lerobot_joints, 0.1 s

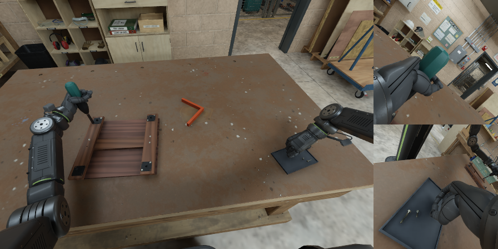R joints 72 65 -108 56 137 -79 -129, 420 -467 8, 0 0 -100, -26 96 0, 0, tips 15 34 89, 16 45 91, 6 37 54, -9 35 48, -18 35 44. L joints 33 18 11 61 94 -41 3, 700 296 184, 50 -87 -1, -86 -50 -9, 0, tips 12 -37 97, 18 -23 94, 6 -33 65, -8 -32 64, -19 -31 62. Torso joints 688. Base. Camera 129 -12 596, 65 -8 -76, -12 -99 0
{"right_j1.pos": 72.5, "right_j2.pos": 65.1, "right_j3.pos": -107.5, "right_j4.pos": 56.1, "right_j5.pos": 136.7, "right_j6.pos": -79.0, "right_j7.pos": -129.5, "right_grip.pos": 0, "right_thumb_x.pos": 14.7, "right_thumb_y.pos": 33.5, "right_thumb_z.pos": 89.4, "right_index_x.pos": 15.9, "right_index_y.pos": 44.9, "right_index_z.pos": 90.7, "right_middle_x.pos": 5.7, "right_middle_y.pos": 37.2, "right_middle_z.pos": 54.4, "right_ring_x.pos": -8.8, "right_ring_y.pos": 35.4, "right_ring_z.pos": 48.2, "right_little_x.pos": -18.1, "right_little_y.pos": 34.7, "right_little_z.pos": 43.9, "left_j1.pos": 32.8, "left_j2.pos": 17.5, "left_j3.pos": 11.0, "left_j4.pos": 61.0, "left_j5.pos": 94.3, "left_j6.pos": -41.2, "left_j7.pos": 2.9, "left_grip.pos": 0, "left_thumb_x.pos": 11.6, "left_thumb_y.pos": -37.4, "left_thumb_z.pos": 96.7, "left_index_x.pos": 18.0, "left_index_y.pos": -22.8, "left_index_z.pos": 94.4, "left_middle_x.pos": 5.6, "left_middle_y.pos": -33.3, "left_middle_z.pos": 64.5, "left_ring_x.pos": -8.3, "left_ring_y.pos": -32.0, "left_ring_z.pos": 63.6, "left_little_x.pos": -18.9, "left_little_y.pos": -31.2, "left_little_z.pos": 62.4, "t1.pos": 688.5, "forward.pos": 0.0, "left.pos": 0.0, "turn_left.pos": 0.0}

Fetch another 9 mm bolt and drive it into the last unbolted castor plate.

{"right_j1.pos": 74.4, "right_j2.pos": 66.4, "right_j3.pos": -107.2, "right_j4.pos": 58.3, "right_j5.pos": 135.5, "right_j6.pos": -79.9, "right_j7.pos": -127.5, "right_grip.pos": 0, "right_thumb_x.pos": 14.8, "right_thumb_y.pos": 35.1, "right_thumb_z.pos": 88.4, "right_index_x.pos": 16.5, "right_index_y.pos": 42.6, "right_index_z.pos": 89.4, "right_middle_x.pos": 5.7, "right_middle_y.pos": 37.3, "right_middle_z.pos": 54.6, "right_ring_x.pos": -9.0, "right_ring_y.pos": 35.4, "right_ring_z.pos": 48.2, "right_little_x.pos": -17.5, "right_little_y.pos": 34.1, "right_little_z.pos": 43.7, "left_j1.pos": 32.9, "left_j2.pos": 16.9, "left_j3.pos": 11.8, "left_j4.pos": 59.8, "left_j5.pos": 95.6, "left_j6.pos": -41.6, "left_j7.pos": 1.3, "left_grip.pos": 0, "left_thumb_x.pos": 21.5, "left_thumb_y.pos": -55.6, "left_thumb_z.pos": 88.6, "left_index_x.pos": 21.9, "left_index_y.pos": -5.5, "left_index_z.pos": 78.3, "left_middle_x.pos": 5.8, "left_middle_y.pos": -34.2, "left_middle_z.pos": 59.0, "left_ring_x.pos": -8.7, "left_ring_y.pos": -33.9, "left_ring_z.pos": 55.0, "left_little_x.pos": -18.0, "left_little_y.pos": -33.2, "left_little_z.pos": 50.2, "t1.pos": 688.1, "forward.pos": 0.0, "left.pos": -0.1, "turn_left.pos": 0.0}
